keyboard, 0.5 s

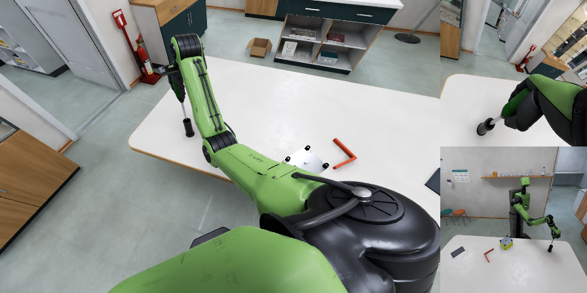R -160 405 532, 0 100 -1, -57 1 82, 28, tips 15 23 124, 24 66 125, 7 66 125, -10 43 56. Base. Head -22 56. Camera 1435, 0 83 56, 100 0 0

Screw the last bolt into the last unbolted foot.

> d7 r11 s7 x15
